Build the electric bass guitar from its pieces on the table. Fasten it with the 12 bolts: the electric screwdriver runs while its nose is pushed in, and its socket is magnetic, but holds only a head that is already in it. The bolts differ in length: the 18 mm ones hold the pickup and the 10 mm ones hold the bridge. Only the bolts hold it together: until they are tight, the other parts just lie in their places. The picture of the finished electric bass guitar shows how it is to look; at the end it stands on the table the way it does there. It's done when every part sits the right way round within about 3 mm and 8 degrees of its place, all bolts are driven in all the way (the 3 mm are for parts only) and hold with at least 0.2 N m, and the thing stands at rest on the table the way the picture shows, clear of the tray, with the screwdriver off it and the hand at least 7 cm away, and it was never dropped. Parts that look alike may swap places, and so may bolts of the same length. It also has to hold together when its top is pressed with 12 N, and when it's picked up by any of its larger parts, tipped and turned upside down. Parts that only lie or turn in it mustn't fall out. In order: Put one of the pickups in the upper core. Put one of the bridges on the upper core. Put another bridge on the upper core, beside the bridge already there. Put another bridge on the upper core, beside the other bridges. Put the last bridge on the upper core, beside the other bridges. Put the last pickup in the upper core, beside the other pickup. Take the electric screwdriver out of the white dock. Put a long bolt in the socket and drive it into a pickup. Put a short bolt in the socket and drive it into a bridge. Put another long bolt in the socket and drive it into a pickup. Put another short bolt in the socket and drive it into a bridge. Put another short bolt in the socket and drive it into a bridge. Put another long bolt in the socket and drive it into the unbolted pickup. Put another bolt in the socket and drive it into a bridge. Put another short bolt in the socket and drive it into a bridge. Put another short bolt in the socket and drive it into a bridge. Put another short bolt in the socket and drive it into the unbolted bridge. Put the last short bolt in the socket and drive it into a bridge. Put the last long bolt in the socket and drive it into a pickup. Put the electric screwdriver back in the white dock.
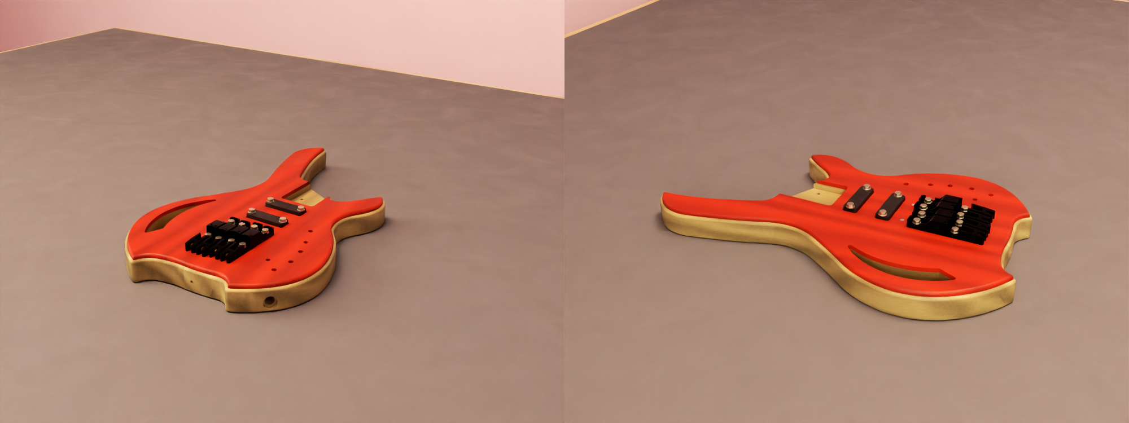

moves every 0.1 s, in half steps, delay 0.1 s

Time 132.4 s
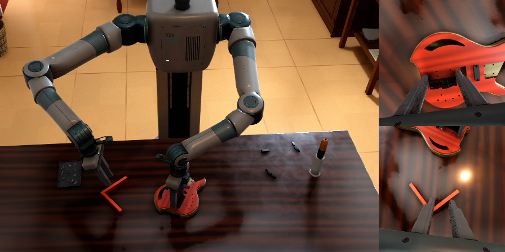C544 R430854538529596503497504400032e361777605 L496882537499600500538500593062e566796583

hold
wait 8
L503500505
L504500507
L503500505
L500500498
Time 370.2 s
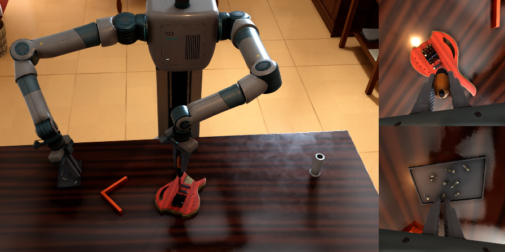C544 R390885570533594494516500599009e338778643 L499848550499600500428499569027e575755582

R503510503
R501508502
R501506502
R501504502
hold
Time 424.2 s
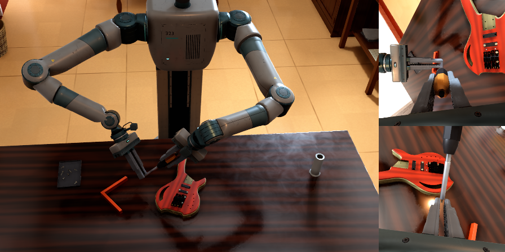C544 R461865553549573453449480416009e355780612 L485835546440579516572561466027e593787587

R465482526521524491500 L538478481493500469500
R466490522526532488500 L538490472489500460500
R465494518528536486491 L538502464488500456500
R465498518530536487500 L539512460488500456500
R463498517530538487500 L536514462488500456500
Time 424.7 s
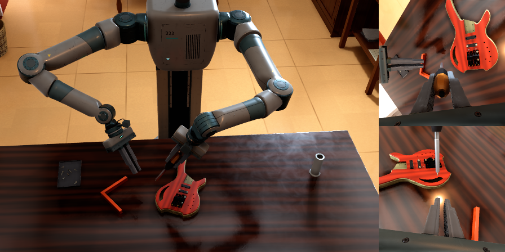C544 R454862557546577455433497426000e350778619 L492833541461591511584540463027e586774583

R461498517528538486500 L535520467488500456500
R461498517528538486500 L530524470486498455500
R461500515528538488500e487490519 L524528479488500458500
R462502513528540488500 L517528488490500465500
R462502511527540490500 L512524495494500476500
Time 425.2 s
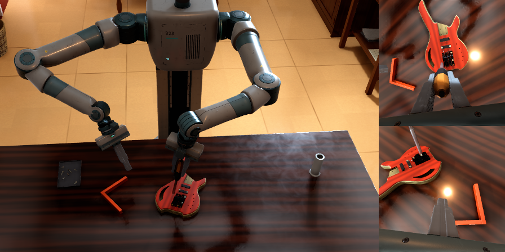C544 R445863560542582460416518449000e347776624 L498838534492600503592509461027e572767580

R462504513527540490500 L508522500
R464504514525540490500 L506518501
R461506515525542492500 L503512503
R462506513525542492500 L501506502
R462506513525542492500 L501502502
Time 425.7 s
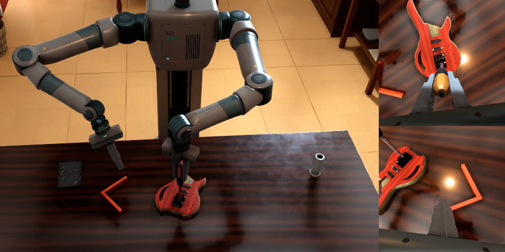C544 R437864562537586464407532480000e344776629 L499843533500600501592501461027e570768580

R460506513525542492500e493492513
R460506513523542491500
R460506513522542493500
R460506513522544493500
R460504513522544493500
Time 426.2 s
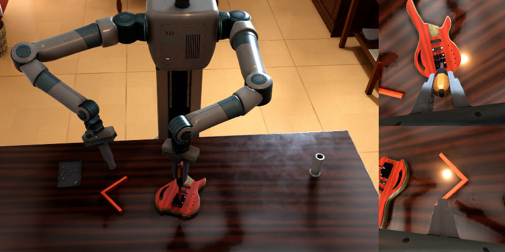C544 R428866564532589469409538515000e342775633 L499844533500600501592501461027e570769580

R460504511522544495500
R462504511522544495500
R464506514522544495500
R462506513519544497500
R460506511519544497500
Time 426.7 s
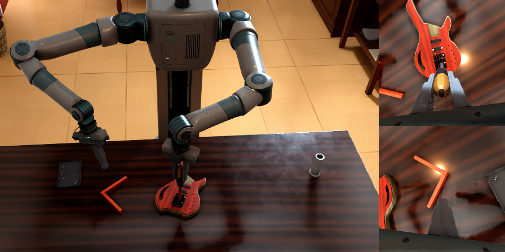C544 R420867566527593474421537549000e340775636 L499844533500600501592501461027e570769580

R460506511519546497500
R462506511519546497500
R462506513519546499500
R462506513517546498500
R460506513516546500500e497494503
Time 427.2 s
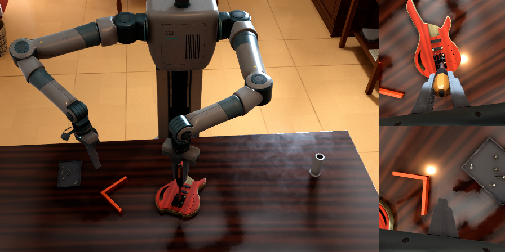C544 R411869568522595479443530577000e339775639 L499844533500600501592501461027e570769580

R460506513516546500500 Le492496500
R460504511516546500500e500496502
R460504513516546500500
R459510515514548501500
R462508513514548501500
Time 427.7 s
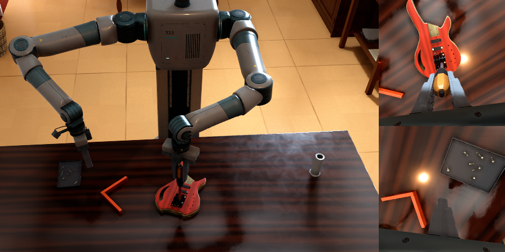C544 R402871570516597485472519594000e339774641 L499844533500600501592501461027e570769580

R460508513514548503500
R460508513514546503500
R460508513514546503500
R462510511512548503500
R460512511512548503500
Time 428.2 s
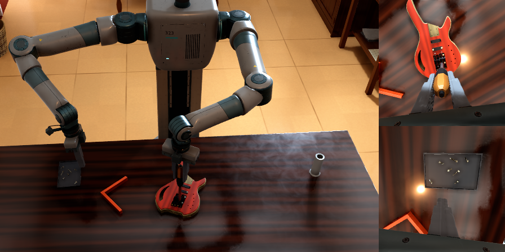C544 R393873572510599490506509599000e338774642 L499844533500600501592501461027e570768580

R462514511511548505500
R462514511511548505500
R464514512511548507500
R466516512509548506500
R468520511509548506500e506502485
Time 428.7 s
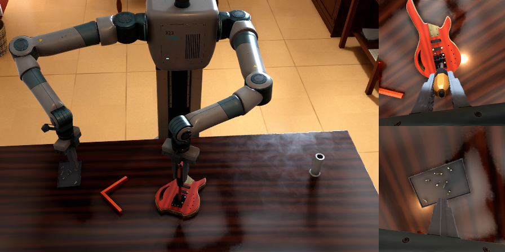C544 R385877574505600495540502592000e338775643 L499844533500600501592501461027e570768580

R475524508507544506500
R482524506507536506500
R491524504505524505500
R497520503
R501516504
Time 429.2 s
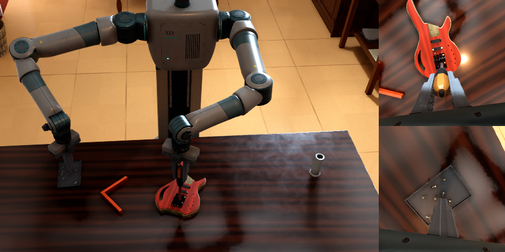C544 R381882575500600500563500578000e339776640 L499844533500600501592501461027e570768580

R501510504
R501506502
hold
hold
hold
